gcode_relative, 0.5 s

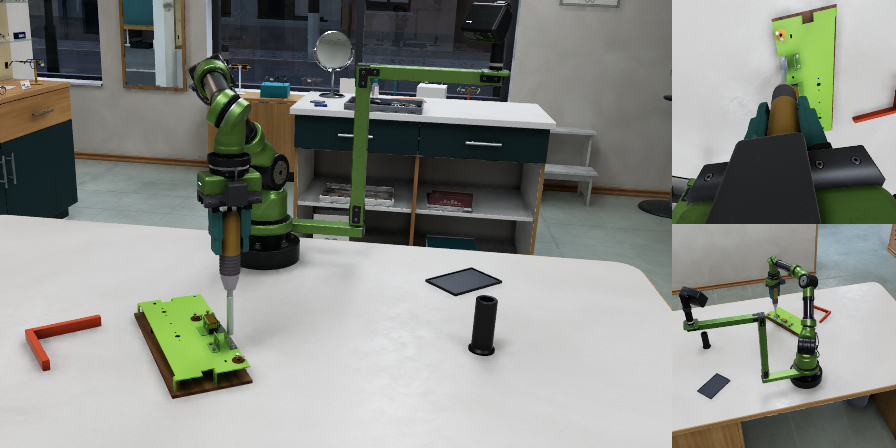R 492 49 208, 0 0 -100, 53 -85 0, 35. Camera 1586 345 612, -95 -10 -31, -12 99 4

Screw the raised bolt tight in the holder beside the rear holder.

G91 G1 X-0.4 Y-0.5 Z-5.0 A0.0 B0.0 C0.0 S0.0
